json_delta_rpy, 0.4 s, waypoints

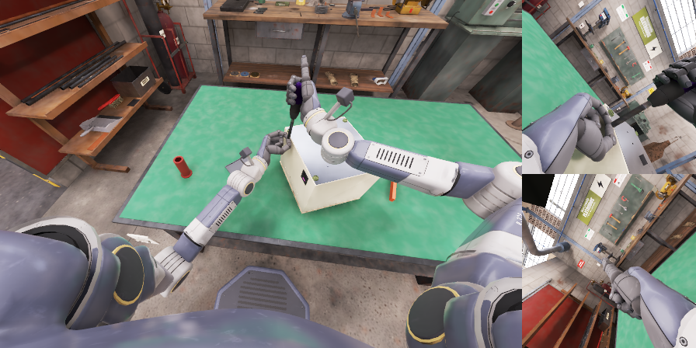R 585 21 1134, 35 93 13, 93 -37 8, 0, tips 66 95 80, 21 37 71, 6 31 63, -11 29 61, -29 43 74. L 567 -38 951, 38 -92 10, -93 -38 1, 0, tips 18 -40 106, 20 -53 107, 7 -44 65, -10 -42 58, -22 -41 53. Base. Camera 105 10 1377, 57 7 -82, 13 -99 0

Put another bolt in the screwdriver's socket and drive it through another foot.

{"right": {"position": {"x": 0.1, "y": 0.8, "z": -1.6}, "rotation": {"roll": -0.2, "pitch": 0.0, "yaw": 0.0}, "thumb": {"thumb_x": -1.5, "thumb_y": 0.8, "thumb_z": -0.3}, "index": {"index_x": 0.1, "index_y": 0.4, "index_z": -3.5}, "middle": {"middle_x": -0.1, "middle_y": 2.5, "middle_z": -4.2}, "ring": {"ring_x": -0.4, "ring_y": 1.5, "ring_z": -2.0}, "little": {"little_x": 0.0, "little_y": 0.1, "little_z": -0.9}}, "left": {"position": {"x": 0.3, "y": -1.0, "z": 0.2}, "thumb": {"thumb_x": -0.4, "thumb_y": -1.7, "thumb_z": -1.2}, "index": {"index_x": 0.4, "index_y": 3.1, "index_z": -1.8}, "middle": {"middle_x": 0.0, "middle_y": 0.0, "middle_z": -0.1}, "ring": {"ring_x": -0.1, "ring_y": -0.1, "ring_z": -0.1}, "little": {"little_x": 0.4, "little_y": 0.0, "little_z": 0.6}}, "base": {"forward": 0.0, "left": 0.2, "turn_left": 0.0}}
